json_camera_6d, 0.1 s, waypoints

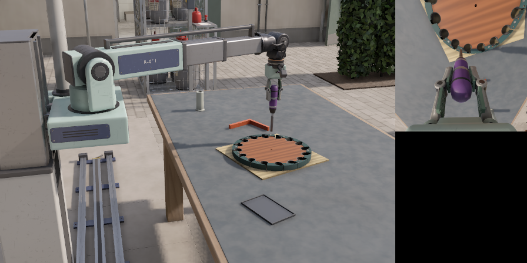R 313 -144 1801, 0 93 37, -98 8 -20, 32. Base. Camera 728, -1 -93 -37
{"arm": {"position": [0.313, -0.144, 1.801], "rotation": [0.217, 0.359, -0.908, -0.976, 0.080, -0.202], "gripper": 0.032}, "base": [0.000, 0.000, 0.000]}

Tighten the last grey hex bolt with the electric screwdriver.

{"arm": {"position": [0.312, -0.144, 1.801], "rotation": [0.217, 0.354, -0.910, -0.976, 0.092, -0.197], "gripper": 0.022}, "base": [0.000, -0.001, 0.000]}
